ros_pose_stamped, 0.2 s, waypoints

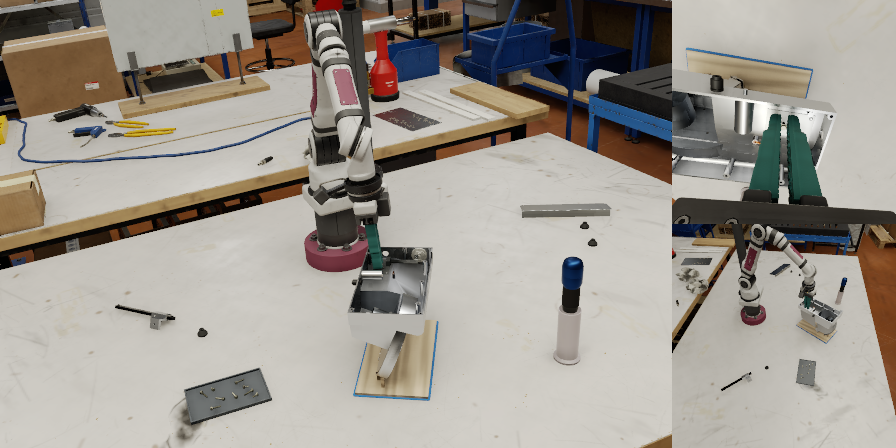R 352 -46 174, 4 7 -100, -88 48 0, 6. Camera 1382 -471 818, -85 29 -45, 37 92 -10
pose: {position: {x: 0.3523, y: -0.0462, z: 0.1743}, orientation: {x: -0.508, y: 0.860, z: 0.022, w: 0.036}}
gripper: {position: 0.0060}

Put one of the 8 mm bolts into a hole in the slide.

pose: {position: {x: 0.3533, y: -0.0455, z: 0.1758}, orientation: {x: -0.508, y: 0.860, z: 0.020, w: 0.034}}
gripper: {position: 0.0004}
